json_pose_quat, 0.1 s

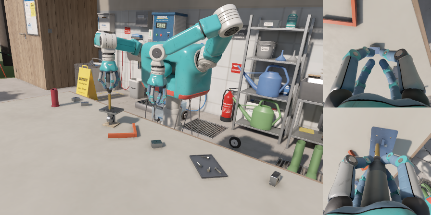R 480 18 207, 0 0 -100, -98 21 0, 24, tips 0 -17 122, 17 0 121, 0 20 122, -20 0 122. L 392 269 179, 0 -1 -100, -94 -34 0, 16, tips 0 15 123, 15 0 123, 0 -15 123, -15 0 123. Base. Camera 1041 986 470, -66 -69 -31, -73 68 6
{"right": {"position": [0.480, 0.018, 0.207], "rotation": [0.000, -0.630, 0.776, 0.002], "gripper": 0.024, "thumb": [0.000, -0.017, 0.122], "index": [0.017, 0.000, 0.121], "middle": [0.000, 0.020, 0.122], "ring": [-0.020, 0.000, 0.122]}, "left": {"position": [0.392, 0.269, 0.179], "rotation": [0.002, 0.820, -0.573, 0.003], "gripper": 0.016, "thumb": [0.000, 0.015, 0.123], "index": [0.015, 0.000, 0.123], "middle": [0.000, -0.015, 0.123], "ring": [-0.015, 0.000, 0.123]}, "base": [0.000, 0.000, 0.000]}

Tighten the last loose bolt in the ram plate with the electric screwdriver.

{"right": {"position": [0.481, 0.018, 0.192], "rotation": [-0.003, -0.631, 0.776, 0.004], "gripper": 0.009, "thumb": [0.000, 0.014, 0.097], "index": [-0.023, 0.000, 0.085], "middle": [-0.002, -0.021, 0.086], "ring": [0.022, 0.000, 0.084]}, "left": {"position": [0.394, 0.269, 0.179], "rotation": [0.003, 0.820, -0.573, 0.002], "gripper": 0.017, "thumb": [0.000, 0.014, 0.123]}}
